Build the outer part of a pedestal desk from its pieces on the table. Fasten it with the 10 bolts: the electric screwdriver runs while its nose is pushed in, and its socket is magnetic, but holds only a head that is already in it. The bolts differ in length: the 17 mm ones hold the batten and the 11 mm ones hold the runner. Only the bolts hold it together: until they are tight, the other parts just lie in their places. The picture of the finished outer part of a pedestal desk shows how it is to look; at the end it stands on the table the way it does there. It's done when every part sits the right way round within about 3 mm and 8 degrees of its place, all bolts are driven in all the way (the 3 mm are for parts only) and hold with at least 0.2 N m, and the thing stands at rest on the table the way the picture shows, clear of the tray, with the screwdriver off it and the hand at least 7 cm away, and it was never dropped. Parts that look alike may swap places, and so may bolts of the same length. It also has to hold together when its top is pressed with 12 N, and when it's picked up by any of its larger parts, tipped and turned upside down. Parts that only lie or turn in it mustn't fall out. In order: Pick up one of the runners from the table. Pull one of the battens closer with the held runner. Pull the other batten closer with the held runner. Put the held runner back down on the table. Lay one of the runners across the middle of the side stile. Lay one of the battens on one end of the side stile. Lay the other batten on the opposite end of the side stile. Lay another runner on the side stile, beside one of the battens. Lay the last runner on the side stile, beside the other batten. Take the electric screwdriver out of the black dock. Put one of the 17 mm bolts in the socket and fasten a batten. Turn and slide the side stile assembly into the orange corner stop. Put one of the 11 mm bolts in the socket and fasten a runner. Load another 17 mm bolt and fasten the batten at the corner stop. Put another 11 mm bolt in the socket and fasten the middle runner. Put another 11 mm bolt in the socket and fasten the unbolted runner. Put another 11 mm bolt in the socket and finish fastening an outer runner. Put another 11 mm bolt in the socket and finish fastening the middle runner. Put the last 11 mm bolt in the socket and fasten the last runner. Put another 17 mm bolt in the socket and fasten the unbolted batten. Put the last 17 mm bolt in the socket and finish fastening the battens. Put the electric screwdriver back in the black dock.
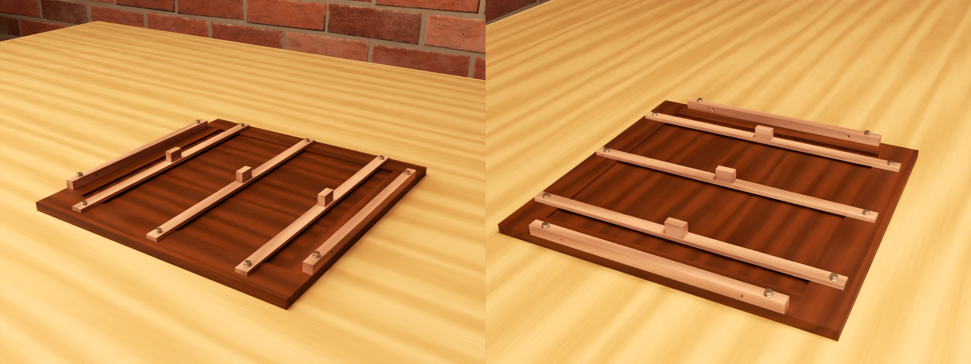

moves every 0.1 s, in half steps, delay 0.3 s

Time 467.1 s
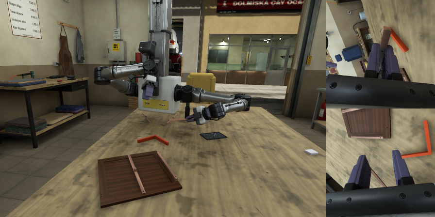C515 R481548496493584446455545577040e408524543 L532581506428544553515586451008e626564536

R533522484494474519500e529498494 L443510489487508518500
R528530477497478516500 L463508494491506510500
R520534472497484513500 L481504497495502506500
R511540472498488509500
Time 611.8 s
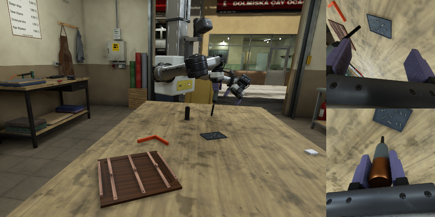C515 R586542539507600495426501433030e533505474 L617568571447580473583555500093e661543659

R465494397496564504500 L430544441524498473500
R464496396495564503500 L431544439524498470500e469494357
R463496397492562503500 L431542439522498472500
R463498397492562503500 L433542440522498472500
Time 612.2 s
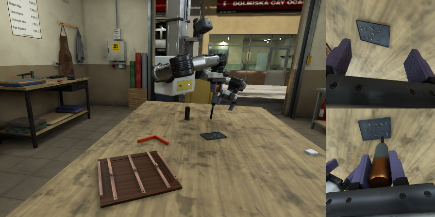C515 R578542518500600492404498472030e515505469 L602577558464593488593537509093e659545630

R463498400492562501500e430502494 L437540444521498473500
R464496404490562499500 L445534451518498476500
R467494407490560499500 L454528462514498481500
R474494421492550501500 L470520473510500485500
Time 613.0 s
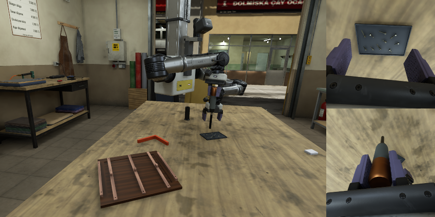C515 R564541479488598485416498554030e490507466 L580591538497599513599501517093e639544590

hold
R500498500500500500500
hold
hold
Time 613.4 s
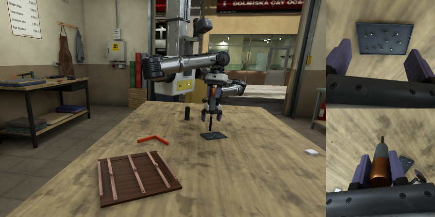C515 R562541474486598484423500564030e489507466 L579592538498599513599500517093e638544589

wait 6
R501498499
hold
hold
hold
hold
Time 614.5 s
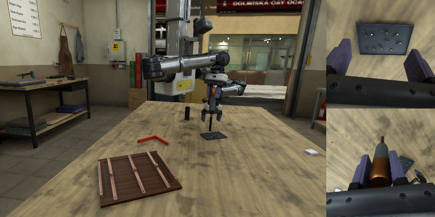C515 R562541474486598484423500564030e489507466 L579592538498599513599500517093e638544589

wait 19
L500500500500502500497
L500502500499508501500
L500504500499516504500
L500508500496528507500
L499512501494540510497
L500516503492554515500
L500520503490564518497
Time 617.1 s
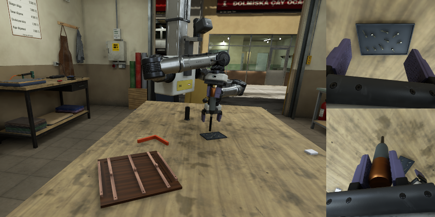C515 R562541474486598484423500564030e489507466 L579592538497599513600502509090e639544590

L500524503487572518500e512508519
L499524501484574518497
L499522501483574517500
L499524501481574515497
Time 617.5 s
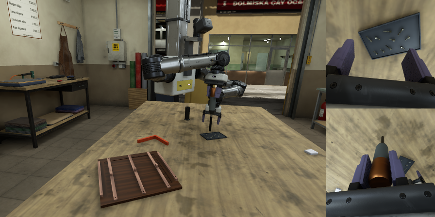C515 R562541474487598484423500564030e489507466 L579596538491599509594512469084e641546593

L497524503480574514500
L499524504480574514497
L500524503478568513500
L499524501479562511497
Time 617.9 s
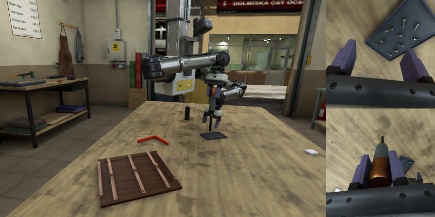C515 R562541474487598484423500564030e489507466 L579601539483598504563514424078e643549597

L499522501482550508500
L497520500488536505497
L500516500492522503500
L500512500496514502497
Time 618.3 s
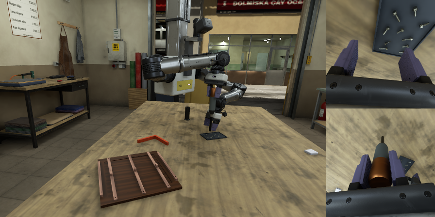C515 R562541474487598484423500564030e489507466 L579606540475597500520505402072e644552601

hold
L499502499500502500497
hold
L500500500500498500497
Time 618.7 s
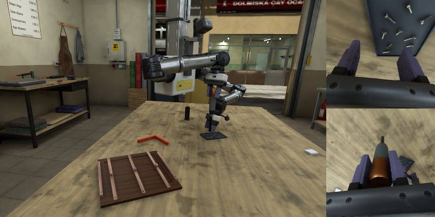C515 R562541474486598484423500564030e489507466 L579609540473596499505500400066e644554602

hold
L500500500500500500497
hold
L501500499500500500497
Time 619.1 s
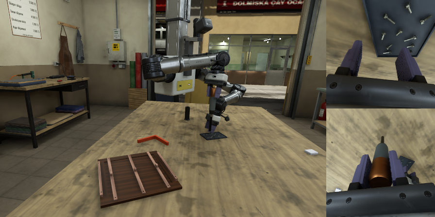C515 R562541474486598484423500564030e489507466 L579609540473596499505500400060e644554602

hold
L500500500500500500497
hold
L499500499500500500497
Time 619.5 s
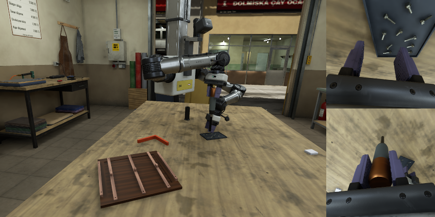C515 R562541474486598484423500564030e489507466 L579609540473596499505500400054e644554602

hold
L500500500500500500497
hold
L500500500500500500497
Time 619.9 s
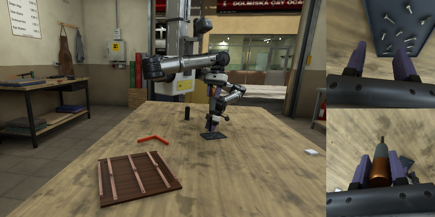C515 R562541474486598484423500564030e489507466 L578609540473596499505500400048e644554602

hold
L501500499500500500497
hold
L500498500500500500497
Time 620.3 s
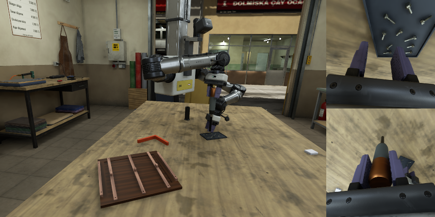C515 R562541474486598484423500564030e489507466 L578609540473596499505500400042e644554602

hold
L500500500500500500497
L501502499
L501504499500500500497
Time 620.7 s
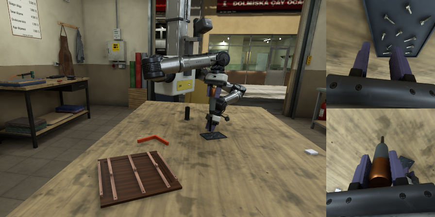C515 R562541474486598484423500564030e489507466 L578609540472596499505500400036e644554602

L499508499
L499510499500500500497e500498497
L499512499
R500498500 L501510499500500500497
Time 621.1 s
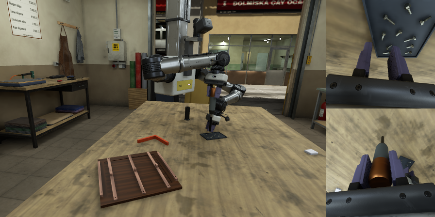C515 R562541474486598484423500564030e489507466 L579609540473596499505500400030e643554602

L500510500
L500510500500502500497
L499510499
L499508499500500500497
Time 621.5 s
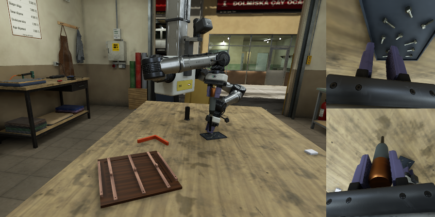C515 R562541474487598484423500564030e489508466 L579612539472596499505500400024e643554602

L500506500
L500506500499500499497
L501508499
L501500499500500500497
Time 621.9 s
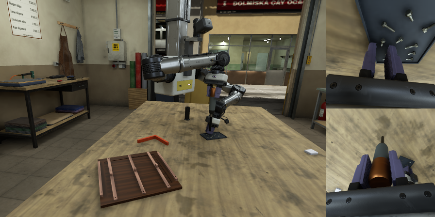C515 R562541474486598484423500564030e489508466 L578614539472596499504500400018e643555601

hold
hold
hold
hold
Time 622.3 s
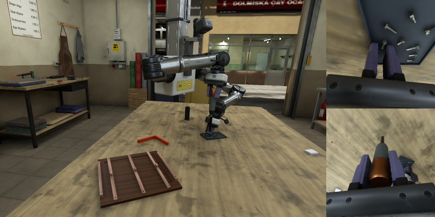C515 R562541474486598484423500564030e489508466 L578614540473596499505500400013e643555602

hold
L500498500500500500503
hold
hold
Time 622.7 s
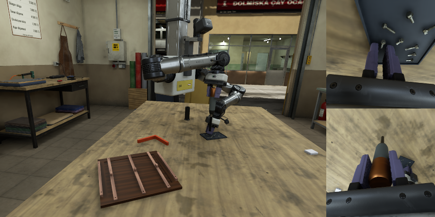C515 R562541474486598484423500564030e489508466 L578614540473596499504500400012e643555602

hold
L499500499500500500503
L500500497500500500497
hold
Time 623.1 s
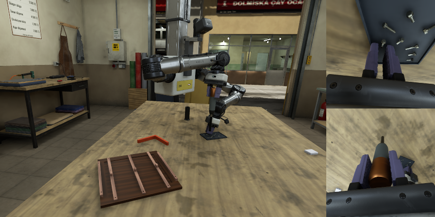C515 R562541474487598484423500564030e489508466 L578614540473596499504500400016e643555602

hold
hold
L501496501
hold
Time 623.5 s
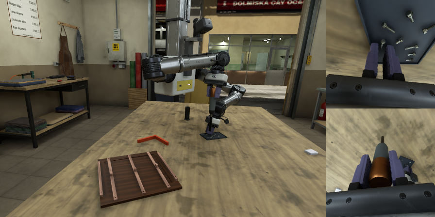C515 R562541474486598484423500564030e489508466 L578614539473596499504500400012e643555601

hold
L500502500500500500503
L500504500
L500506500
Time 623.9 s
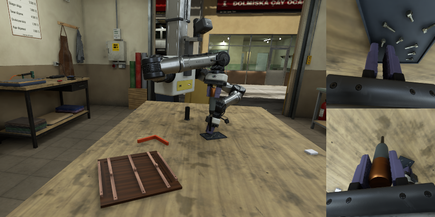C515 R562541474487598484423500564030e489508466 L579613539473596499504500400012e643555602

L500508500500500500497
L500500500
hold
L500498500500500500497
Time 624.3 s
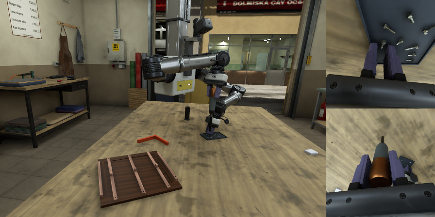C515 R562541474487598484423500564030e489508466 L579614539473596499504500400015e643555602

hold
hold
hold
hold
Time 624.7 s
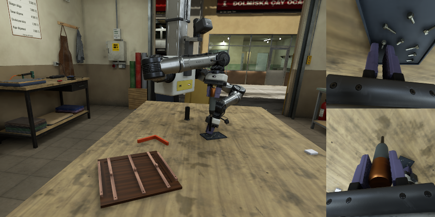C515 R562541474486598484423500564030e489508466 L579614539473596499504500400012e643555602

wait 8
L503498500
hold
hold
hold
L501502499
L501504499500500500488
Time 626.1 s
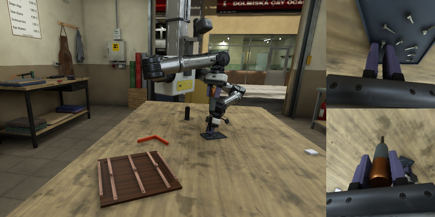C515 R562541474487598484423500564030e489508466 L579614540473596499504500400012e643555602

hold
hold
hold
L500500500
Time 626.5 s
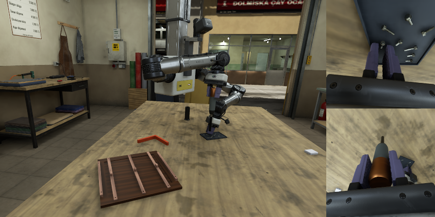C515 R562541474486598484423500564030e489508466 L579614539473596499504500400012e643555602

hold
hold
hold
hold
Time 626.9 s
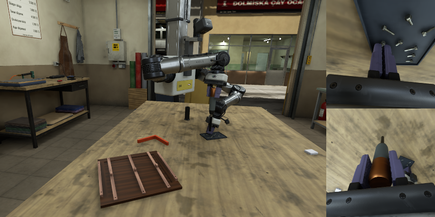C515 R562541474486598484423500564030e489508466 L579614539473596499504500400002e643555602

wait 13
R501492501 L500494500499498501500
R504484504e504484501 L501484499499494501500
R509470511e510468504 L501472496502484504500
R515458516e516456506 L501460490505472507500
R524446524e525444511 L503448484509456511500
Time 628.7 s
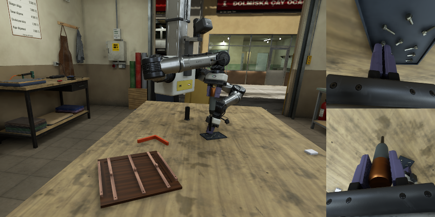C515 R562539475486598484423500564030e489506466 L579613540472596498506500400001e643555602

R531436528e531430517 L506438478511444515500
R540440536e538424520 L508438473514432520500
R545450543e545432521 L508440470517424523500
R548474545 L507450468520420526500
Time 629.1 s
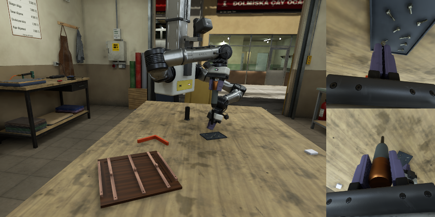C515 R566530479486598484423500564030e494495469 L579603537466594494534506406001e645553603

R550496547501500499500 L507456468521420527500
R548522548 L508462467524422530500
R544544544e553504507 L508466467526424534500
R538564539 L508474467528424535500
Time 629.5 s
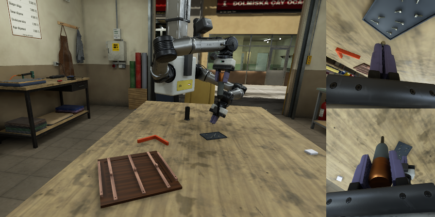C515 R576523488487598484423500564030e505486472 L581591530456589485576527440001e646553605

R532574533 L508478470530426535500
R524570527 L507486468533428538500e496514504
R515558519 L507490468534430540500
R508540509 L508498467535432542500
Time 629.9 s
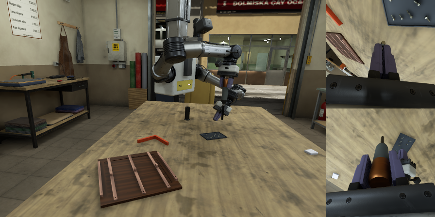C515 R584536497487598484423500564030e515489473 L582586524446581475584554494001e646556607

R504524504e506506500 L508504467537436543500
R501510501 L506510466538438547500
L508514467540438549500
L508520470543440548500
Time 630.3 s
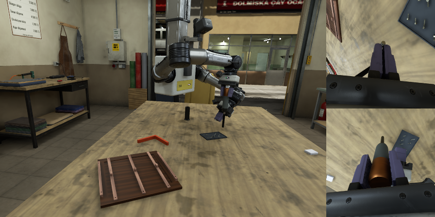C515 R587545499487598485423500564030e519493472 L584585517438571466555570545001e644560607

L508526470544444550500e480530501
L507534468544448553500
L509540468544450553500
L511544470544454553500
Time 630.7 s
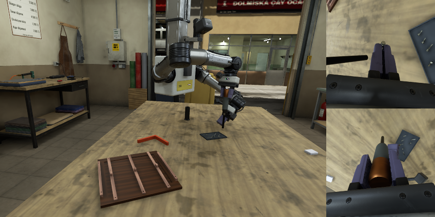C515 R587545499487598485423500564030e519493473 L586589510431559458504561579001e640567608

L510542471543458551500
L508536475537464546500
L507528480531472538500
L505518486521482524500e488508495
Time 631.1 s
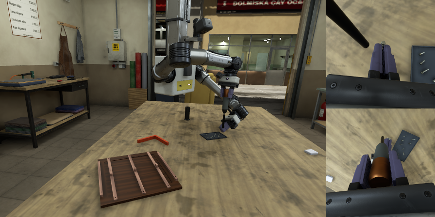C515 R587546499487598485423500564030e519493473 L588597504426546451459526587001e633575607

L502508491512490513500
L501500496505494507500
hold
L500500500500500500500
